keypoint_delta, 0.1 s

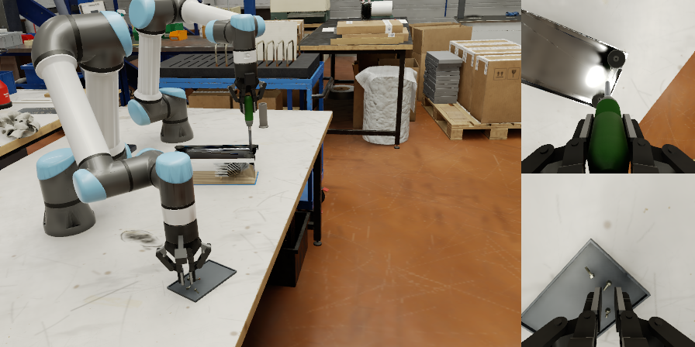R -205 662 998, 0 100 0, -99 0 -11, 13. L -61 433 1656, 1 100 0, 96 -1 28, 30. Camera 703, -2 38 92, 100 4 0

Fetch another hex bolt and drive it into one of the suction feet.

R500500500 L500501501471501491529500508
